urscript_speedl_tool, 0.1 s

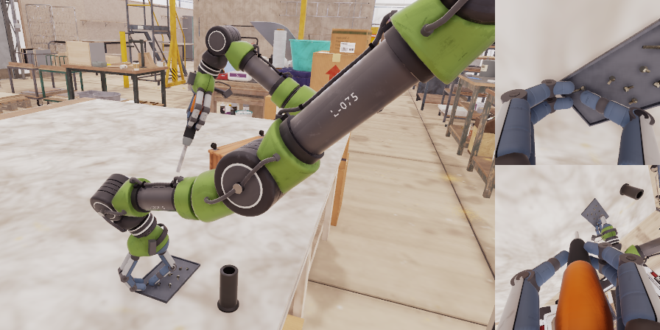R -141 244 946, -22 89 -41, 44 -29 -85, 20, tips 0 -19 144, 12 17 145, -12 18 145. L -210 560 666, -6 99 -12, 88 11 45, 8, tips 0 12 129, 12 -13 131, -12 -12 130. Base. Camera 565, 1 35 94, 100 -4 0

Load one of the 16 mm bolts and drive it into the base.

speedl(in_tool([0.000, 0.000, 0.000, 0.00, 0.00, 0.00]), a=5) # right
rq_move(245) # right
set_thumb([0.000, 0.000, 0.000]) # right
set_index([0.000, 0.000, 0.000]) # right
set_middle([0.000, 0.000, 0.000]) # right
speedl(in_tool([0.000, 0.000, 0.000, 0.00, 0.00, 0.00]), a=5) # left
rq_move(245) # left
set_thumb([0.000, -0.029, -0.019]) # left
set_index([0.000, 0.010, -0.010]) # left
set_middle([0.000, 0.018, -0.014]) # left
set_base([0.000, 0.000, 0.00])
